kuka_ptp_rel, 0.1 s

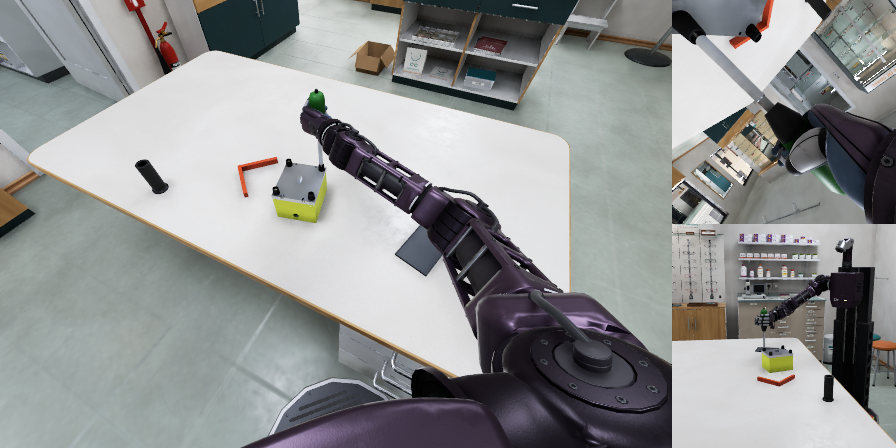R joints 51 30 -50 75 -13 -25 -28, 734 -185 1008, 88 -48 -3, 48 87 -11, 0, tips 11 38 99, 17 35 102, 5 27 99, -10 38 102, -25 41 91. Torso joints 685. Base. Head -18 54. Camera 122 -25 1396, 56 -18 -81, -31 -95 0

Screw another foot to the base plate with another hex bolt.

PTP_REL {A1 -0.16, A2 0.09, A3 0.08, A4 0.15, A5 -0.09, A6 0.01, A7 0.05}
